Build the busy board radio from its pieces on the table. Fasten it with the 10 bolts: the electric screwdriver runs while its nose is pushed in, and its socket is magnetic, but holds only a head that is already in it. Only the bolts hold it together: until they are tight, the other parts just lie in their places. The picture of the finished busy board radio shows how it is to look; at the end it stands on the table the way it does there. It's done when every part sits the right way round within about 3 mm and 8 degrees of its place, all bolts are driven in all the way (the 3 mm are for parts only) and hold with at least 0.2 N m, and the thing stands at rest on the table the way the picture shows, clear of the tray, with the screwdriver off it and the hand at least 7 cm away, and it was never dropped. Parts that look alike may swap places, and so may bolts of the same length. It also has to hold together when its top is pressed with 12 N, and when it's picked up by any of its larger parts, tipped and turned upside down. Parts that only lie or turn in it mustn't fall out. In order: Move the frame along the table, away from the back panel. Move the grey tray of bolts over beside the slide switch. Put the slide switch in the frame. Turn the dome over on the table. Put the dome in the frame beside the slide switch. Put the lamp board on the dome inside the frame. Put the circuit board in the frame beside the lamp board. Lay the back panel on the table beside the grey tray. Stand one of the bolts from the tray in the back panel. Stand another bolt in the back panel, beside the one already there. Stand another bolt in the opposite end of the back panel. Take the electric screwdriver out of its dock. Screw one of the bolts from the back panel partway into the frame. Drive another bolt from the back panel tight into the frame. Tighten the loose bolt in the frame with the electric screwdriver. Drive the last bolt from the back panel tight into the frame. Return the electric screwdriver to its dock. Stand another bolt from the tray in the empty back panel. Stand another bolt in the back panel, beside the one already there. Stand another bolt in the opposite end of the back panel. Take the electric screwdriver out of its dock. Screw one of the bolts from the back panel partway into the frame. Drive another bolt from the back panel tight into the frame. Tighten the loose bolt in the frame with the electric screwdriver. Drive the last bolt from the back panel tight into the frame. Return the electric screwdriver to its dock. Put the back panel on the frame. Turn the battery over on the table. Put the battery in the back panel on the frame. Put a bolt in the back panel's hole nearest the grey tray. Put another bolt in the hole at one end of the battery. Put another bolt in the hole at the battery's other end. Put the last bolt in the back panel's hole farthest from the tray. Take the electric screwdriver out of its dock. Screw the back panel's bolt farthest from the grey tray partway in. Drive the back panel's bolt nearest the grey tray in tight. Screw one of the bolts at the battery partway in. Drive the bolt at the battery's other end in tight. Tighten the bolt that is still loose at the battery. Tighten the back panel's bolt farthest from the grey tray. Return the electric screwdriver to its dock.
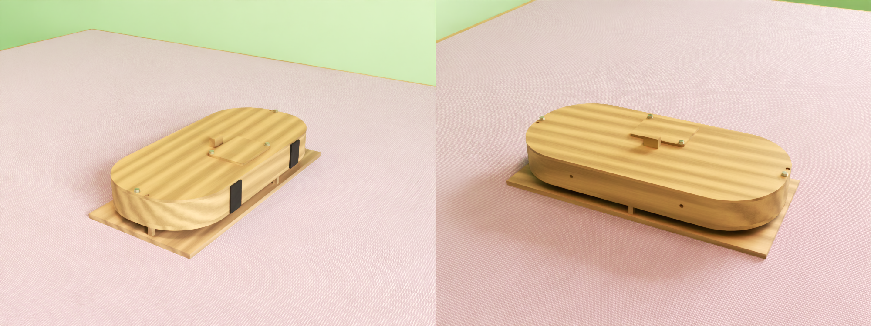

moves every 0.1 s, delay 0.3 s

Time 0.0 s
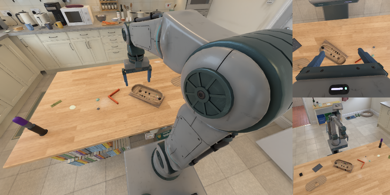C549 R488582356502600499403501475110e527518272 E485549

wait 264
R500501501
R502505505500498500500
R504510510500496500500
R506519519500493500500
R508528527500490500500
R510535535500488500500
R512538539500487500500
R514540541500486500500
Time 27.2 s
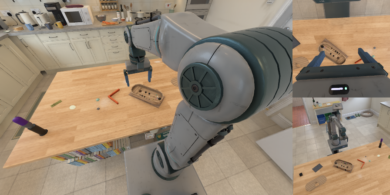C549 R489586360502600499405501470110e525518276 E485549

R514541542501486500500
R513541543501486500500
R512540543501486500500
R512540543500486500500
R511539541501486500500
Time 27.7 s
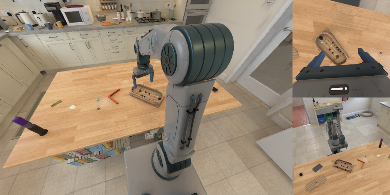C549 R494606379502600499414501448110e521522296 E485549

R511540541501486500500
R512539541501486500500
R512539541500486500500
R511536539501487500500
R510531532501489500500
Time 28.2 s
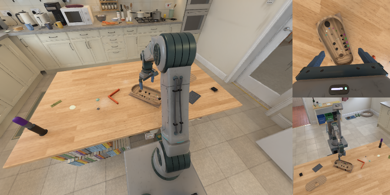C549 R500629402502600500432501427110e519535324 E485549

R509524525501491500500
R506517517501494500500
R504511511501496500500
hold
R501501502
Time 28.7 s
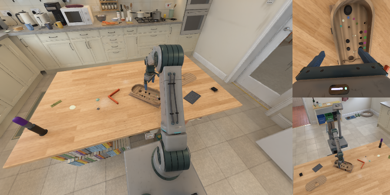C549 R504644417502600500447501415110e521546338 E485549

hold
R500500500
hold
hold
hold
hold
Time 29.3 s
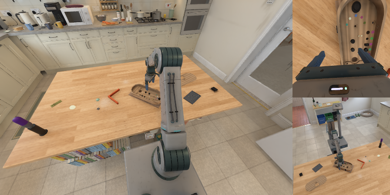C549 R505647419502600501450502413110e522548341 E485549

hold
R500500500499500500460
R500504501499500501460
R500509502500500501460
R501511501500500500460
R501511500500500500467
R501512500
R501512500
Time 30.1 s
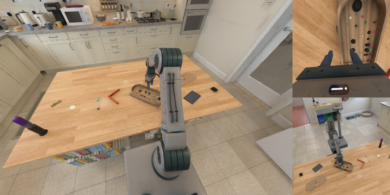C549 R505649420502600500450501413041e522550342 E485549

R500512500
R500511500
R500510500
R500508500
R500505500
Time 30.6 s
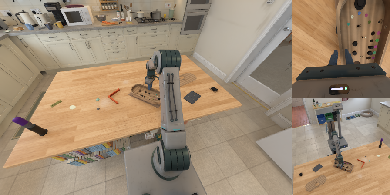C549 R505656420502600500450501413022e522553345 E485549

hold
hold
R500500500500500500478
hold
hold
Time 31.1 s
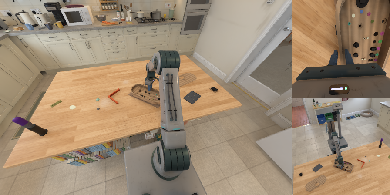C549 R505658420502600500450501413022e522554346 E485549

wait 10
R500498500
R500493499
R500485499
R499473498500499500500
R497465494499497501500
R491465481499494501500
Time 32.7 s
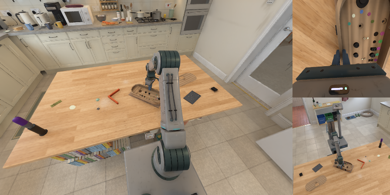C549 R505658420502600501450501413008e522553345 E485549

R484472468499490501500
R478483458499486500500
R477493454499485500500
R477500453499485501500
R478504456499485501500
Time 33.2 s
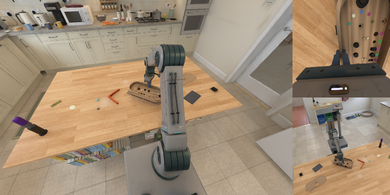C549 R500642410502600501460502408008e521541333 E485549

R481510463498488501500
R486517473498491500500
R492522484499495500500
R496523493
R499517497499499501500
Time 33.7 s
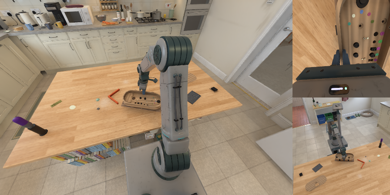C549 R490644389501600502483502402008e520534324 E485549

R500510499
hold
R500500500
hold
R500499500498500500500
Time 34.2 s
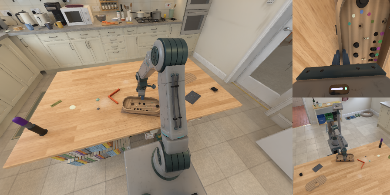C549 R488654385501600502488502401008e518536326 E485549

hold
hold
hold
hold
R500502499
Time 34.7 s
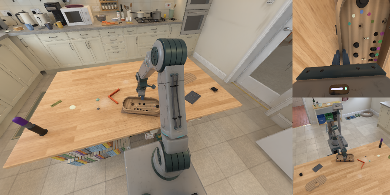C549 R488654385501600501488501401008e518537327 E485549

R500506499
R500508499
R500507500
hold
R501501499500500500516
hold
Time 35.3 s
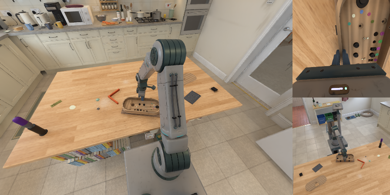C549 R488657385501600501488501401008e517538329 E485549

hold
hold
hold
hold
hold
